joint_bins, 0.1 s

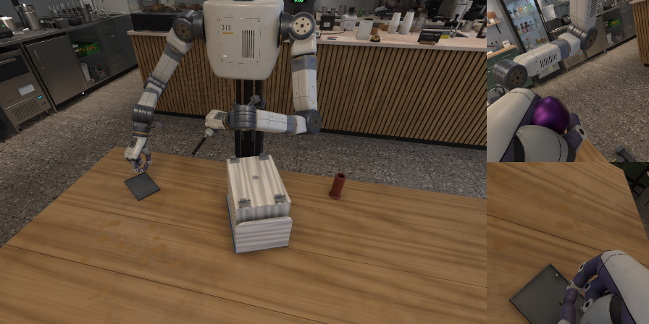R joints -9 40 -9 113 20 -63 47, 452 -323 81, -1 16 -99, 94 -32 -6, 0, tips 18 42 105, 20 54 107, 7 45 62, -10 43 56, -22 42 51. L joints 26 12 -37 102 88 -95 -42, 329 -43 232, -44 -22 -87, 25 90 -36, 0, tips 37 -65 102, 20 -35 72, 6 -34 70, -9 -32 64, -22 -31 61. Torso joints 799. Base. Camera 1103 223 712, -77 -16 -62, -21 98 0

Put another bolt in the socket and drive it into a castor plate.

133 131 124 127 139 129 119 0 128 128 128 128 128 128 128 128 128 128 128 128 128 128 128 128 128 128 128 128 128 128 0 128 128 128 128 128 128 128 128 128 128 128 128 128 128 128 128 128 128 128
